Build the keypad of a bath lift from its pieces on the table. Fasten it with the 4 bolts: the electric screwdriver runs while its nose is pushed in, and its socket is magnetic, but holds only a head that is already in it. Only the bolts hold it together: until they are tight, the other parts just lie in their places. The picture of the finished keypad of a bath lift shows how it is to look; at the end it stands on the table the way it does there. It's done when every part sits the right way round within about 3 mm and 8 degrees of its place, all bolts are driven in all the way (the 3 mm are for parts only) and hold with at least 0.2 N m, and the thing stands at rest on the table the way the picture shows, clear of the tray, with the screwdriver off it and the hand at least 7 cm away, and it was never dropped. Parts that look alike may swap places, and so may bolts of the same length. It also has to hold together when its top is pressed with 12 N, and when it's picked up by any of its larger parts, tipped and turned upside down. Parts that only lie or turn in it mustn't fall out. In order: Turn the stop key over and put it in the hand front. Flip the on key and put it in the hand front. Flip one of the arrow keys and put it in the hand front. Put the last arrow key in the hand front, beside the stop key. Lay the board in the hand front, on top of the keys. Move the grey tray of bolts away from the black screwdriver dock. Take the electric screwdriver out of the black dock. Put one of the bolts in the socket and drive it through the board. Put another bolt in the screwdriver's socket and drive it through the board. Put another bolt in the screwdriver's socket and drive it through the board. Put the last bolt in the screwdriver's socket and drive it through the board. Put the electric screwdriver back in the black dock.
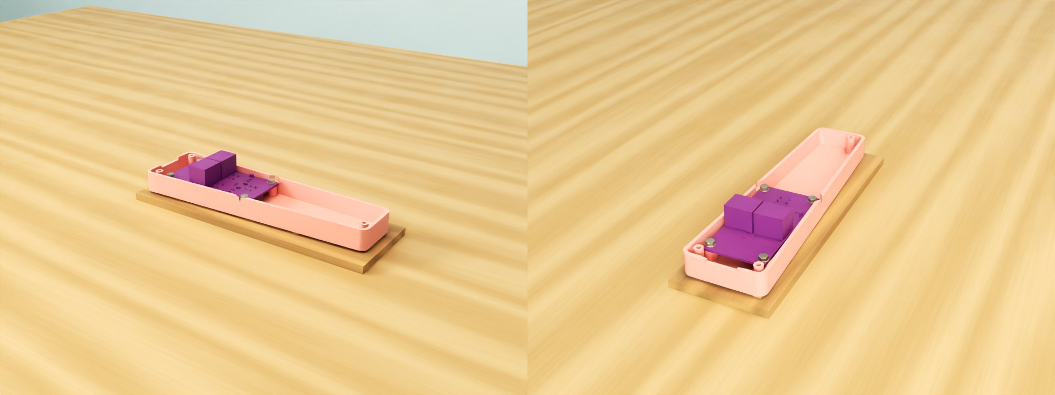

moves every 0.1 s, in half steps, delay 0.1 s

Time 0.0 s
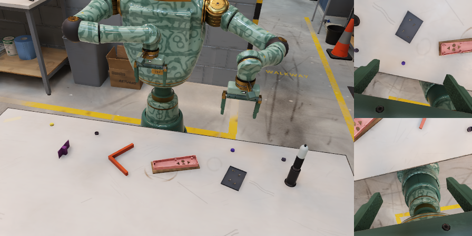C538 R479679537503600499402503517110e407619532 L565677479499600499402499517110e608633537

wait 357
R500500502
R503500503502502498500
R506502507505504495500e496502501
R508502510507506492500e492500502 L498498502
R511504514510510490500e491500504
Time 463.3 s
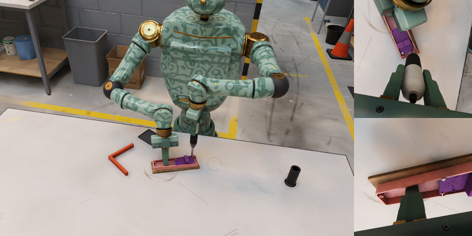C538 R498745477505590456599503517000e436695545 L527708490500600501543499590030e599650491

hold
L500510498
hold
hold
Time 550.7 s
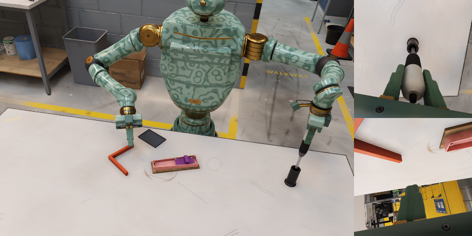C538 R462722482512556418599502516000e408684583 L630692461501600502542498591030e660647525

L500540500
L500544502
L500546502
L501546504
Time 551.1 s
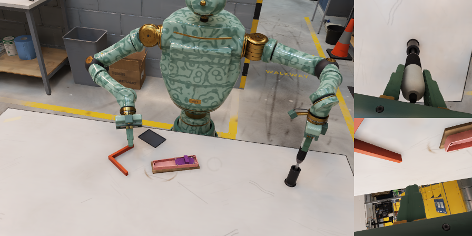C538 R462722482512556418599502516000e408684583 L630702461500600502542498591030e661650526

L498540502
L500532502
L500524502
L500516500
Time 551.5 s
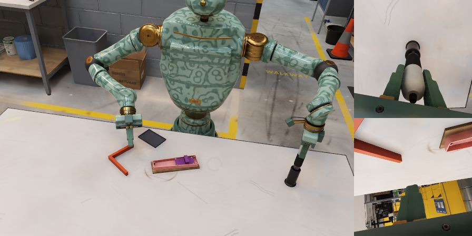C538 R462722482512556418599502516000e408684583 L630709461500600502542498591030e661652526

L500510500
L500506502
hold
hold
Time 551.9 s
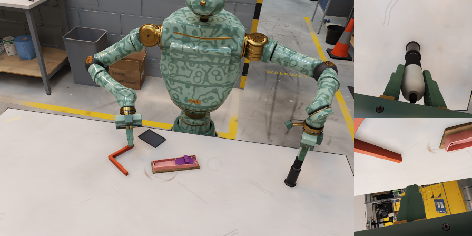C538 R461722482512556418599502516000e408684583 L630711461500600501542499591030e661653526

L500500502
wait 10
L500502502500500500526
hold
hold
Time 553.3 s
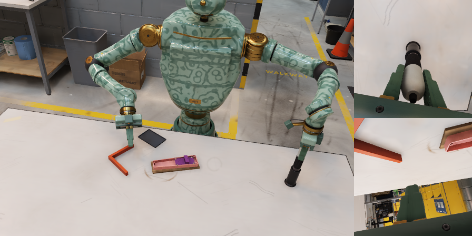C538 R461722482512556418599502516000e408684583 L630711461500600501542499591053e661653526

hold
hold
L500494500
L500484500
L500470502
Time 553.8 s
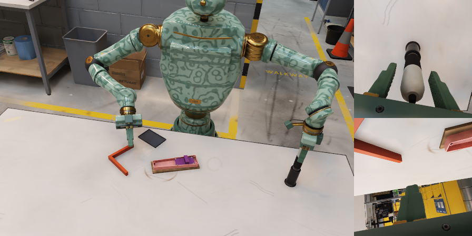C538 R462722482512556418599502516000e408684583 L630711461500600501542499591056e661652526

L500454502
L500436502
L500426500
L500424500
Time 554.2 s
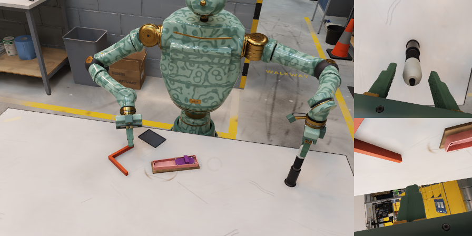C538 R462722482512556418599502516000e408684583 L630700461500600501542499591056e661649526

L500436500
L500458500
L500478500
hold
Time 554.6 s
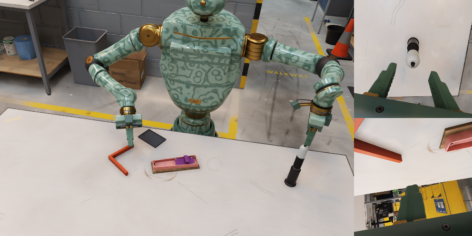C538 R461722482512556418599502516000e408684583 L630688461500600501542499591056e660646525

L500498502
hold
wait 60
R498498500500500500525
R496494501
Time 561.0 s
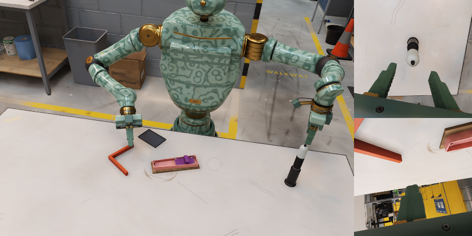C538 R461722482512556418599502516000e408683583 L630688461500600501542499591056e660646525

R492490502500500500540
R486484503500500500523
R482480504500500500520
R480480504
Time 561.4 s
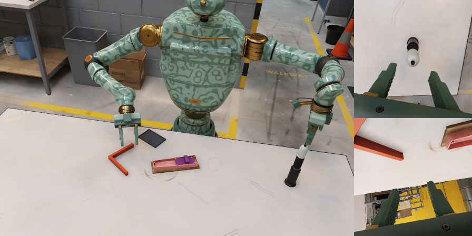C538 R459720482512556418599502516060e406680584 L630688461500600501542499591056e660646525

R480482504
R482484504
R488488503
hold
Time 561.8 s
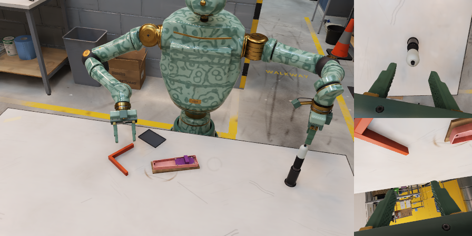C538 R455716483512556418599502516060e404676586 L630688461500600501542499591056e660646525

hold
hold
hold
hold
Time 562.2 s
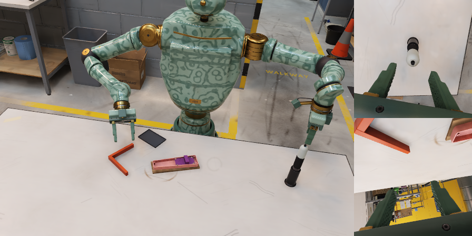C538 R455716483512556418599502516060e404675586 L630688461500600501542499591056e660646525

R500498500
hold
hold
hold
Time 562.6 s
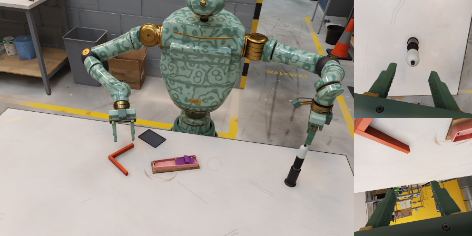C538 R455716483512556418599502516060e404675585 L630688461500600501542499591056e660646525

done
